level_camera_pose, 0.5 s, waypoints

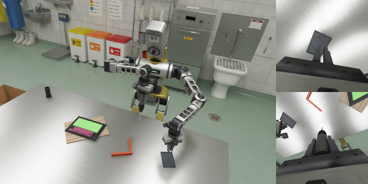R 86 690 999, 0 100 0, -85 0 52, 38. L 282 918 808, 0 100 -1, 96 0 26, 9. Base. Camera 986, 5 53 84, 100 -9 0
R522672500500600500415500552038 L570730452500600499596500526009 B500500500

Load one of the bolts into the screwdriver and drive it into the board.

R522672500500600500415500552028 L571732449501600498600499494010
